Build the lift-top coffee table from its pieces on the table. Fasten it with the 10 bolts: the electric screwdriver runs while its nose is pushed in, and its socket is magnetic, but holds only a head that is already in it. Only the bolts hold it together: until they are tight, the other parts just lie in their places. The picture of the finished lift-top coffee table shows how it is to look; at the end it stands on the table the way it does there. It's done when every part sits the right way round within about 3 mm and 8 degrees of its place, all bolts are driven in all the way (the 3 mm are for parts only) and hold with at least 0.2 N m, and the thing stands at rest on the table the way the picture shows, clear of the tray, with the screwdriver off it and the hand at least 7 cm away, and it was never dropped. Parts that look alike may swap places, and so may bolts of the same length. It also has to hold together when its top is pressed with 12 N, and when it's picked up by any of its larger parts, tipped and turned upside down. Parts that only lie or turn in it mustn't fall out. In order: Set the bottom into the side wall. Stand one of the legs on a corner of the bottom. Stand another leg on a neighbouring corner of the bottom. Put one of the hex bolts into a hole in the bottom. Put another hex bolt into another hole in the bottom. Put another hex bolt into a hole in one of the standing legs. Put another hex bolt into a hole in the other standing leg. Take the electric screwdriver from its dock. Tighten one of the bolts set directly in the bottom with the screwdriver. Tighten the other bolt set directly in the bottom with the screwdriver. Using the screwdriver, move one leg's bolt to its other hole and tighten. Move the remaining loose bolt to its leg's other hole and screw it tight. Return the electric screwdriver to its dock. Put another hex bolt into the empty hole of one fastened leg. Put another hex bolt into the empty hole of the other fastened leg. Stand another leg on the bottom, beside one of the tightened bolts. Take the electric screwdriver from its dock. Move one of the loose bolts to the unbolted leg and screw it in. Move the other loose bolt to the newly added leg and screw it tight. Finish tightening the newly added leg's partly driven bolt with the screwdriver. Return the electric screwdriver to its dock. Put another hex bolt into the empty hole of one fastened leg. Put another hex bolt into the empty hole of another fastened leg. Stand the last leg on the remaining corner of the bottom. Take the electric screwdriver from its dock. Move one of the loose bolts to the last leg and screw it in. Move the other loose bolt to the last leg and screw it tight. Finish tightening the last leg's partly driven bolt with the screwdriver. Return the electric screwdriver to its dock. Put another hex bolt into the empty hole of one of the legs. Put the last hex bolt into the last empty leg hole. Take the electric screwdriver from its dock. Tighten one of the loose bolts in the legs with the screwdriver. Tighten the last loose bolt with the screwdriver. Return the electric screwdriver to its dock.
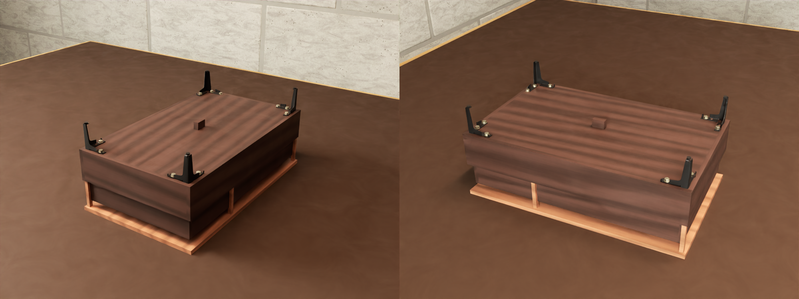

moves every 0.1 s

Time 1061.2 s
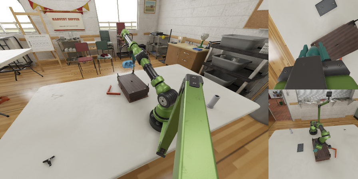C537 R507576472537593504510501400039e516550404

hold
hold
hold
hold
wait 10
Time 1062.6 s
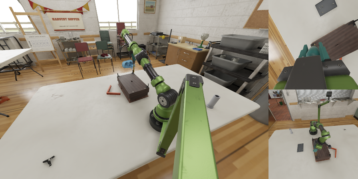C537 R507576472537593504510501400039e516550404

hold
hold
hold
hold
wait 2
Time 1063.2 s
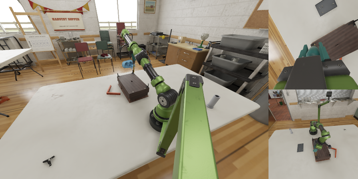C537 R507576472537593504510501400039e516550404

hold
hold
hold
hold
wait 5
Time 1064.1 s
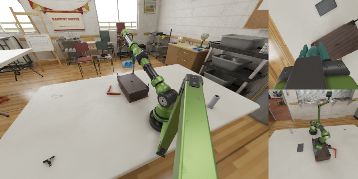C537 R507576472537593504510501400039e516550404

hold
hold
hold
hold
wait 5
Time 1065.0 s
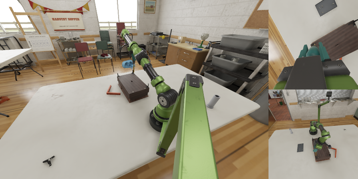C537 R507576472537593504510501400039e516550404

hold
hold
hold
hold
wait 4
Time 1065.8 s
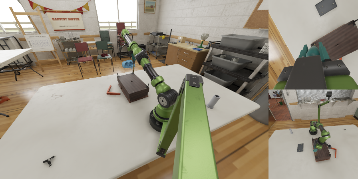C537 R507576472537593504510501400039e516550404

hold
R503496496500499500500
R507491487499497501500
R510487478497494502500
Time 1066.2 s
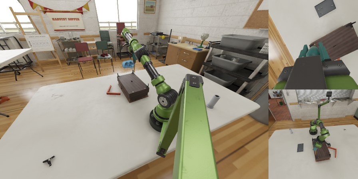C537 R508575469537593504512500401039e515543398

R514485470496491503500
R517485463496487503500
R519487459496483503500
R520490457496479503500
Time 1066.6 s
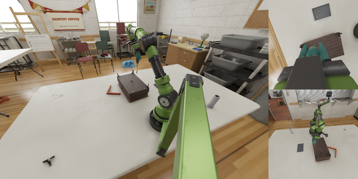C537 R516568452531595507534495406039e521523378

R521493456498476503500
R520496456499473502500
R519500457501471500500
R518504459503471500500
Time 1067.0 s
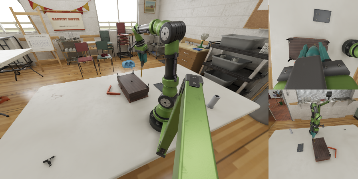C537 R524568436525595517565497424039e541510355

R516508462504472499500
R513510466505474498500
R510510472504479498500
R506507481503486499500
